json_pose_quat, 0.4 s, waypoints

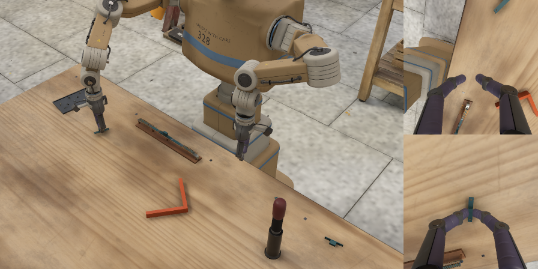R 500 -233 27, 0 0 -100, -36 -93 0, 3, tips 0 -11 146, 0 9 146. L 331 302 110, -3 -2 -100, 93 36 -3, 17, tips 0 17 146, 0 -17 146. Base. Camera 1225 938 1178, -55 -50 -67, -66 75 -1
{"right": {"position": [0.500, -0.233, 0.027], "rotation": [0.001, 0.983, -0.185, 0.002], "gripper": 0.003, "thumb": [0.000, -0.011, 0.146], "index": [0.000, 0.009, 0.146]}, "left": {"position": [0.331, 0.302, 0.110], "rotation": [0.007, -0.563, -0.826, 0.015], "gripper": 0.017, "thumb": [0.000, 0.017, 0.146], "index": [0.000, -0.017, 0.146]}, "base": [0.000, 0.000, 0.000]}

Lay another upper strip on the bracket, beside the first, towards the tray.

{"right": {"position": [0.488, -0.218, 0.072], "rotation": [0.001, 0.969, -0.247, 0.003], "gripper": 0.000, "thumb": [0.000, -0.002, 0.142], "index": [0.000, -0.003, 0.141]}, "left": {"position": [0.331, 0.303, 0.110], "rotation": [0.006, -0.563, -0.827, 0.013], "thumb": [0.000, 0.018, 0.146], "index": [0.000, -0.018, 0.147]}}
